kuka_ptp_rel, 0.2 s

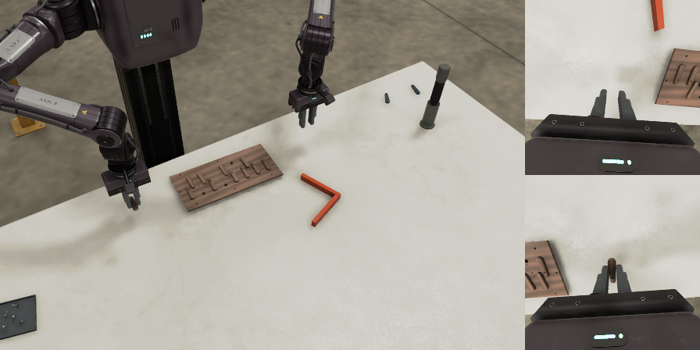R joints 89 57 -110 115 -71 -10 -30, 395 -236 64, 0 0 -100, -6 -100 0, 13. L joints 92 73 -108 115 -75 -6 129, 389 327 92, 0 -1 -100, -4 -100 1, 21. Torso joints 714. Base. Camera 1348 -391 1148, -58 34 -74, 51 86 0

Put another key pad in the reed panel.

R: PTP_REL {A1 -1.32, A2 -8.11, A3 1.73, A4 -1.40, A5 -1.12, A6 -0.22, A7 6.48}
R: GRIP(0.1)
L: PTP_REL {A1 -0.06, A2 -0.01, A3 -0.03, A4 0.02, A5 0.08, A6 -0.08, A7 0.03}
